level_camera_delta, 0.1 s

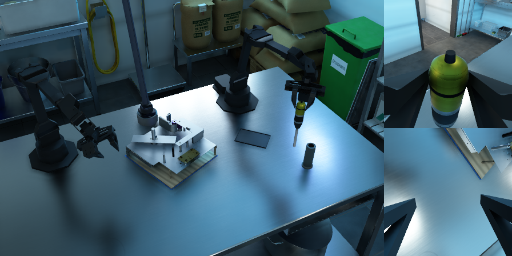R -329 1104 1230, 42 90 11, 90 -43 9, 66. L 392 965 1317, -30 35 -88, -95 0 32, 35. Camera 1308, -1 63 78, 100 1 0

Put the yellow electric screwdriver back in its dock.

R452504495491488514500 L539500519500489500495
